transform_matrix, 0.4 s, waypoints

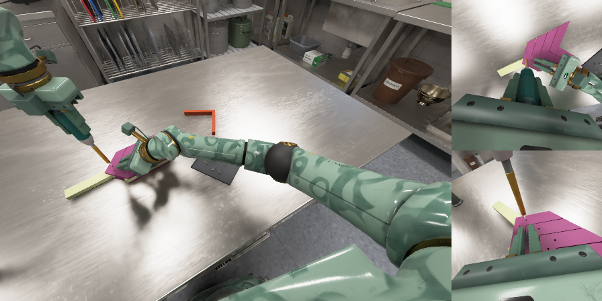R 572 187 44, 29 81 -51, 94 -34 0, 9. L 586 226 199, -1 0 -100, -34 -94 0, 30. Base. Head -18 52. Camera 184 -24 499, 59 -19 -79, -32 -95 0
right matrix: 0.174 0.941 0.292 0.572 0.484 -0.340 0.807 0.187 0.858 0.001 -0.514 0.044; gripper: 0.009
left matrix: 0.941 -0.338 -0.008 0.586 -0.338 -0.941 0.000 0.226 -0.007 0.003 -1.000 0.199; gripper: 0.030
base: 0.000 0.000 0.000
head: -0.321 0.906

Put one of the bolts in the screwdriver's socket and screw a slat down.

right matrix: 0.182 0.940 0.289 0.572 0.492 -0.341 0.801 0.186 0.851 -0.003 -0.525 0.040; gripper: 0.010
left matrix: 0.941 -0.338 -0.008 0.587 -0.338 -0.941 0.000 0.226 -0.008 0.003 -1.000 0.192; gripper: 0.000
head: -0.319 0.906
